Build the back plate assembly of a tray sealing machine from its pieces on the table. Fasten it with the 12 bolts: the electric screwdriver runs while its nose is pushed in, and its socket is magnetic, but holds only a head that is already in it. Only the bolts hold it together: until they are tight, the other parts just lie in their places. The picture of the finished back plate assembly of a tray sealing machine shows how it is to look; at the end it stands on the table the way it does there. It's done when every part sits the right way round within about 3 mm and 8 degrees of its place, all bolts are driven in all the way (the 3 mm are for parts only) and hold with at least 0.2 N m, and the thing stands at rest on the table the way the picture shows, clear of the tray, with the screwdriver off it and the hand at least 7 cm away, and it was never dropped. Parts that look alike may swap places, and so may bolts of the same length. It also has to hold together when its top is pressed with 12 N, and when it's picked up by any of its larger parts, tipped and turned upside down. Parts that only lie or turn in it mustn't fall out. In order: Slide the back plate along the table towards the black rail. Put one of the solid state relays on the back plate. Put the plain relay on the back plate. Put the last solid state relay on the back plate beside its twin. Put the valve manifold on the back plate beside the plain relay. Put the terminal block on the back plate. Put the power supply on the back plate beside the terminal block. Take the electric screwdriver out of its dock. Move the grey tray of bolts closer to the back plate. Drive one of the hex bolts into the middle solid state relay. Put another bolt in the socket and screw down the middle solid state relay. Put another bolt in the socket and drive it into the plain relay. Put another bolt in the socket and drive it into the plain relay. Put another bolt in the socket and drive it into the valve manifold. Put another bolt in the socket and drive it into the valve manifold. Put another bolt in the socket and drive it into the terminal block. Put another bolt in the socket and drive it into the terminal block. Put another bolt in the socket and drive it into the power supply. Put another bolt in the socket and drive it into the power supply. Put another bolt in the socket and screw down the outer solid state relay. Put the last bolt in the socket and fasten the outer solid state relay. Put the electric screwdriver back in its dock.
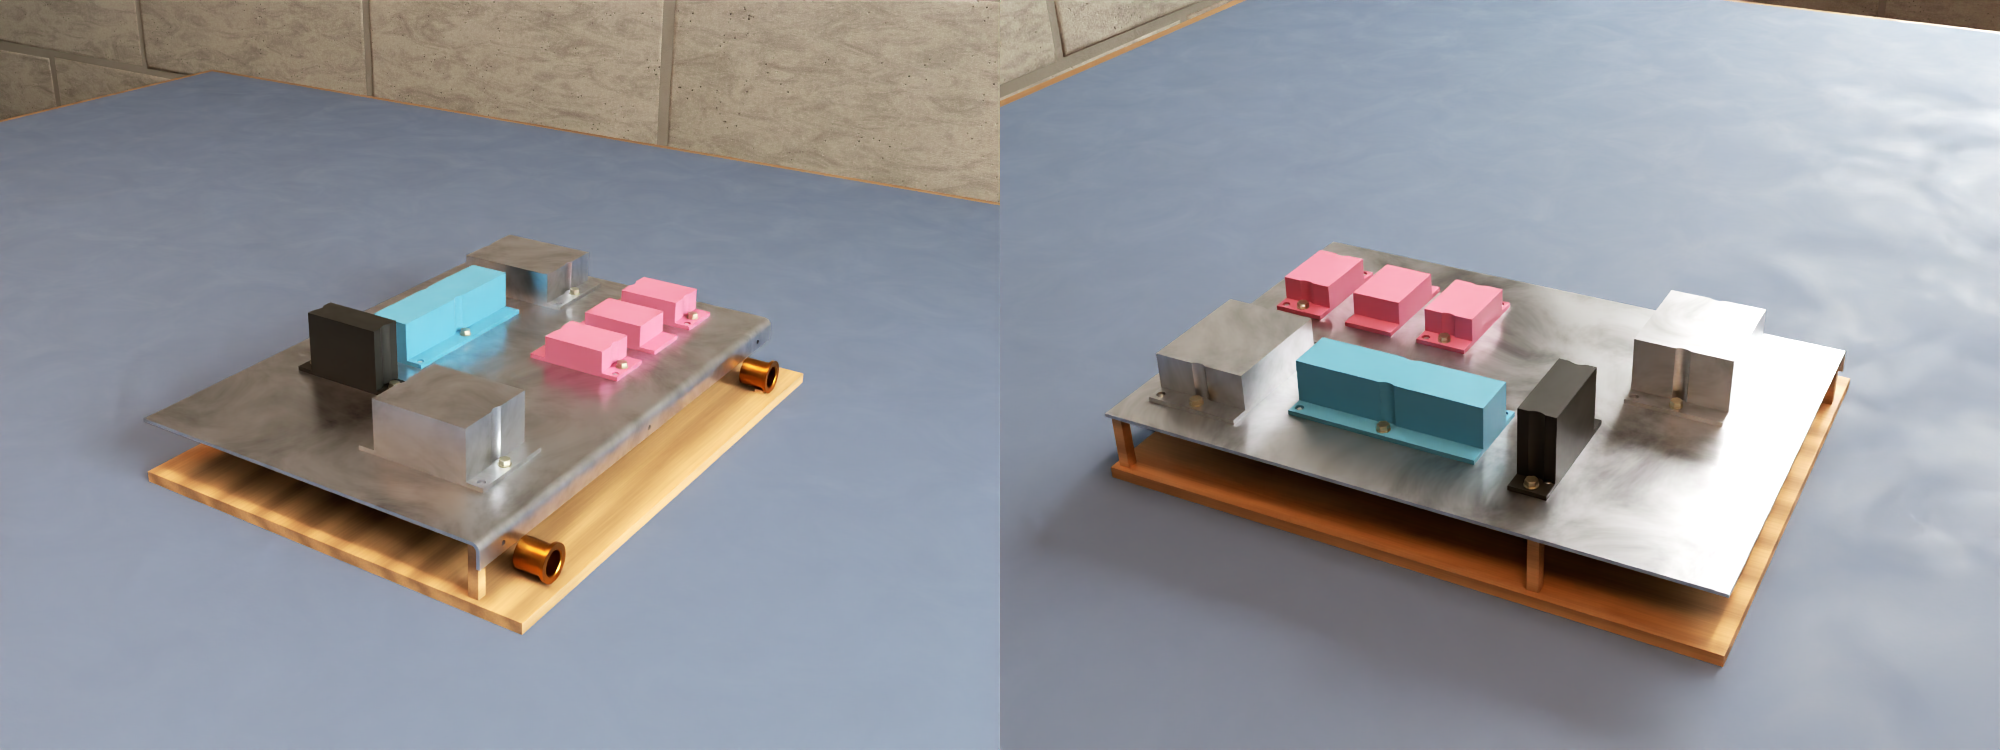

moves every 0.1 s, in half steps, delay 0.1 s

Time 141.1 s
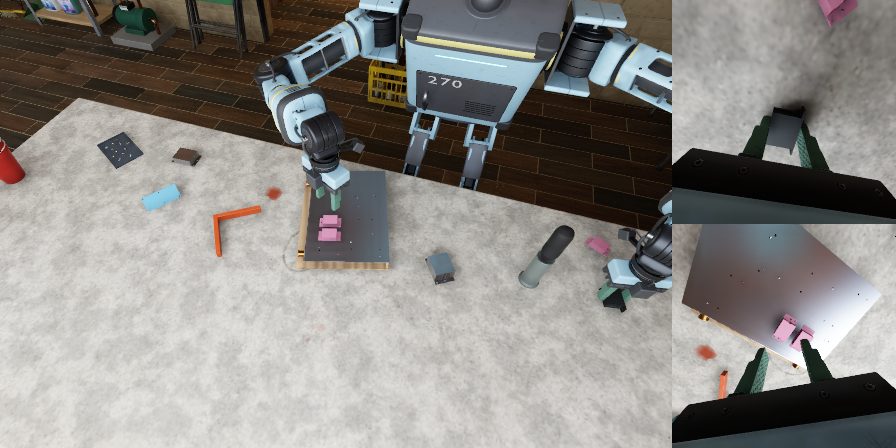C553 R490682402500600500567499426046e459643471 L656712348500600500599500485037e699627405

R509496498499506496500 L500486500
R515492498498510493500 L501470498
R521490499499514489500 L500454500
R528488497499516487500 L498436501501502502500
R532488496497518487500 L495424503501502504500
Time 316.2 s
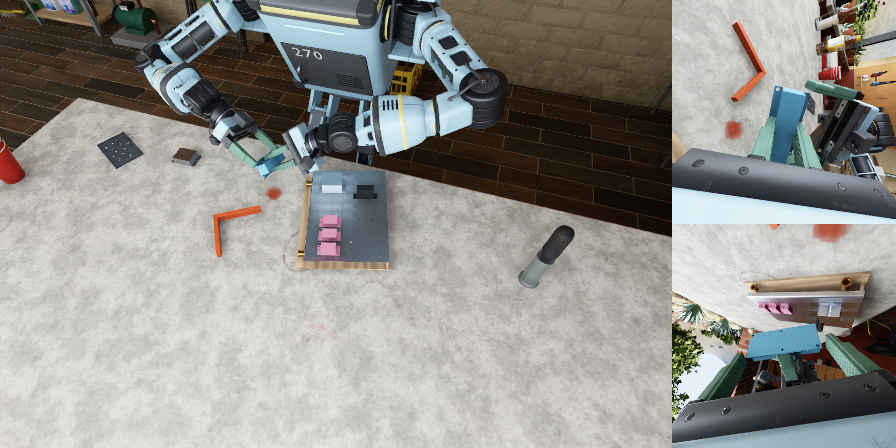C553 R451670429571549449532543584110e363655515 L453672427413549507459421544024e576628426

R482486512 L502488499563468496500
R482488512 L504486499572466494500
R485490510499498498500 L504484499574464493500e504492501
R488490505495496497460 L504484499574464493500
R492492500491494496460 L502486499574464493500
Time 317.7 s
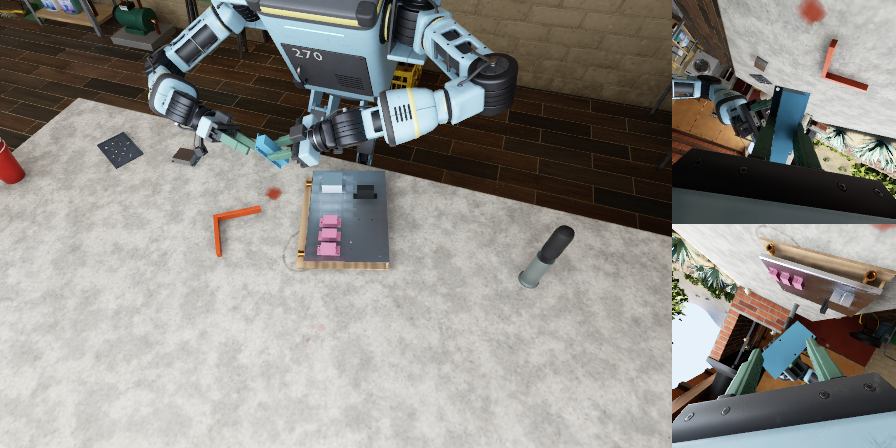C553 R446662428585523452524564573060e364664522 L456661426412544518496531405024e579619427

R501492488480492490500 L504486499576468487500
R503494490480492490500 L505486497576468485500
R503494490480494490500 L504488499575470483500
R500492492479494492500 L502486499575470483500
R500494492479494492500 L502486499575470483500
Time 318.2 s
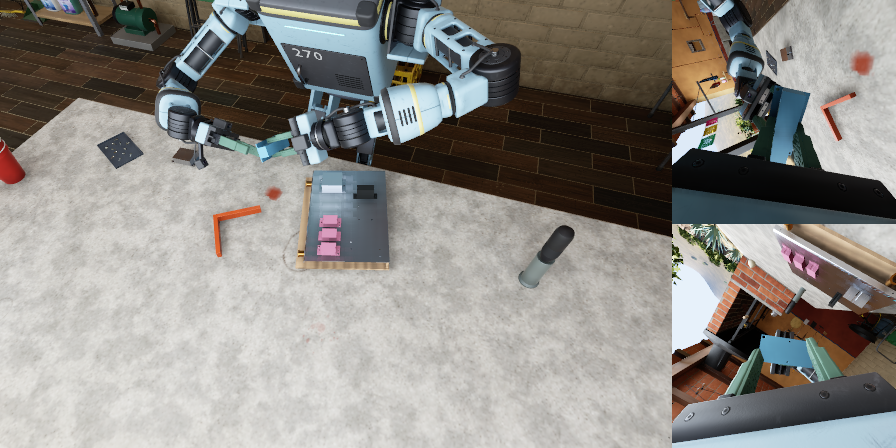C553 R446661425590507456525575562060e372674520 L457658426412541522528584453024e579615428

R501494490482494491500 L504486499575470483500
R503494490482492491500 L504486499575470483500
R503492490480494490500 L504486499574470480500e493468504
R501494490480496490500 L502486499574472480500
R498494491480496490500 L502486499574472480500
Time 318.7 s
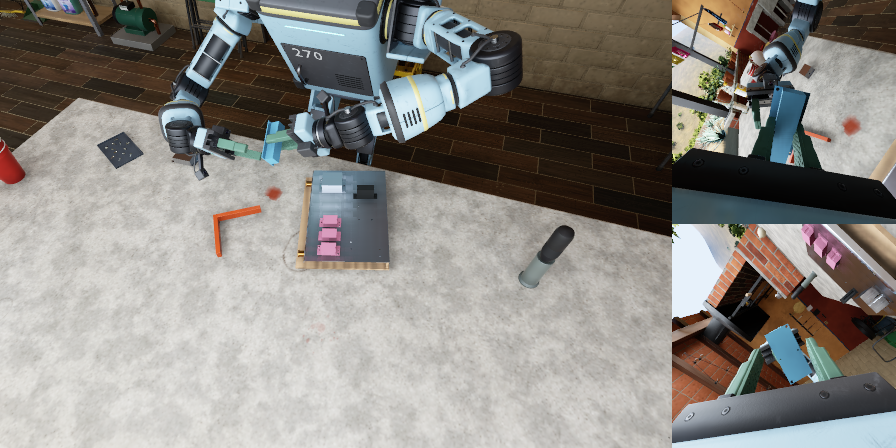C553 R446659423592491462528583548060e380681517 L458654426412539525546584529024e578608429

R499494489480496490500 L504488499576472479500
R499494489480498490500 L504484499576472479500
R501494490480498489500 L504484501574472478500e488464507
R499494489480498489500 L502486501574474478500
R499494489480498490500 L502486501574474478500e495486505
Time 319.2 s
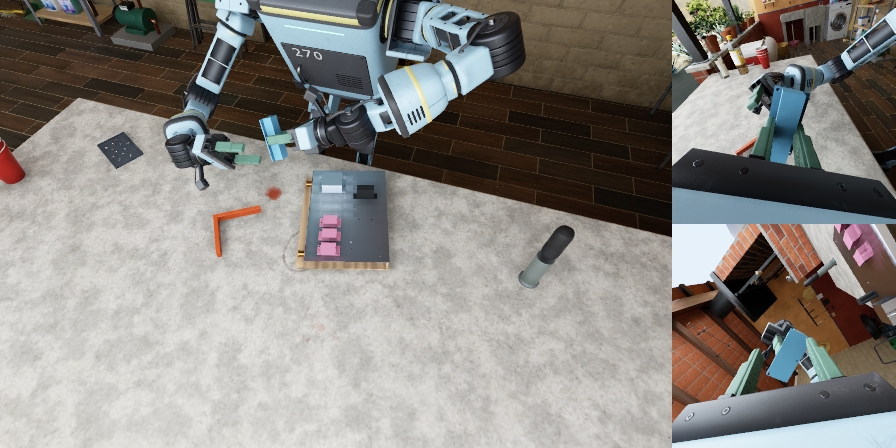C553 R446657420592476468535588532060e389686513 L459650425412537529541531586024e576600430

R501496490480498490500 L502488499573474476500e501500502
R504492491482498489500 L498490499568476479500
R511488490486498492500 L489492503554482483500e488496497
R519490491491498496500 L479502509540486488500
R525486490495500497500 L470508513525492492500
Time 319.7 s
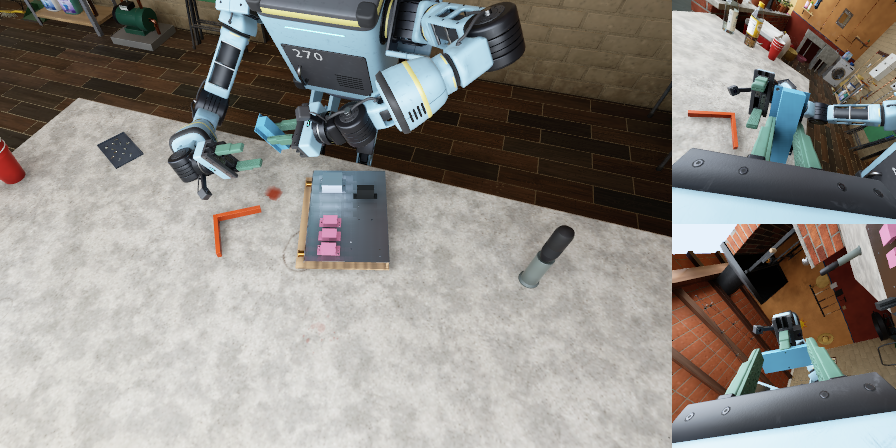C553 R447655417589462475542589517060e397688507 L458647426412535532520465592024e574597431

R531488492496500499500 L465512516511496497500
R531486494 L463512515504498499500
R526488495 L470512513
R518492494 L480508507
R511496497 L489504503
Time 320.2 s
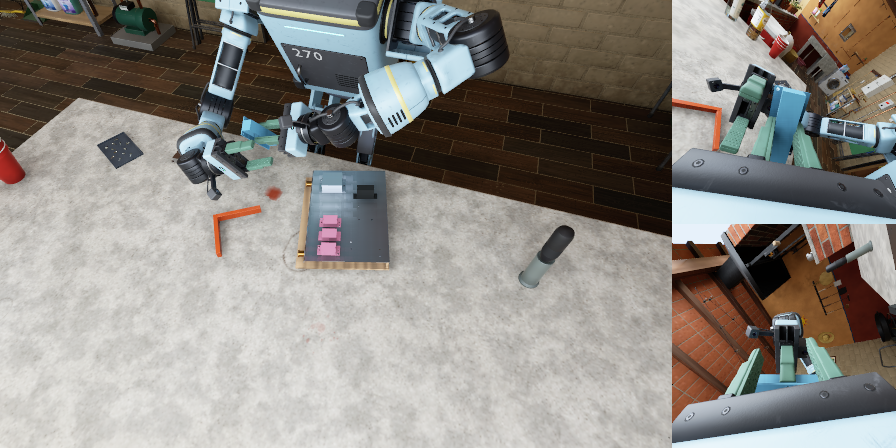C553 R454652415589460477543589514060e401687503 L449650429412534533514453587024e566599428

L496502501
hold
hold
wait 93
R494502500 L505496497
R485506502e488496505 L514494493
